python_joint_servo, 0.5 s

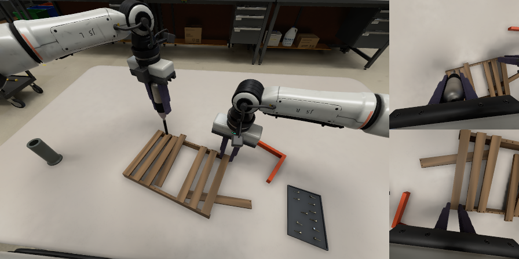R joints 85 25 -97 95 -96 79 -91, 462 -71 37, 3 3 -100, 32 95 4, 24. L joints 97 31 -92 77 -83 90 22, 550 165 159, 2 -6 -100, -41 -91 4, 36. Torso joints 303. Base. Head 6 48. Camera 147 8 510, 67 7 -74, 11 -99 0
right.servo_j([1.490, 0.431, -1.694, 1.656, -1.675, 1.379, -1.580])
right.gripper.move(0.024)
left.servo_j([1.696, 0.539, -1.611, 1.347, -1.447, 1.562, 0.385])
left.gripper.move(0.036)
torso.move(0.303)
base.move(0.000, 0.000, 0.000)
head.move(0.111, 0.838)

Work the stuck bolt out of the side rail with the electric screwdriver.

right.servo_j([1.476, 0.419, -1.710, 1.634, -1.667, 1.395, -1.581])
right.gripper.move(0.000)
left.servo_j([1.703, 0.524, -1.616, 1.367, -1.458, 1.568, 0.434])
left.gripper.move(0.000)
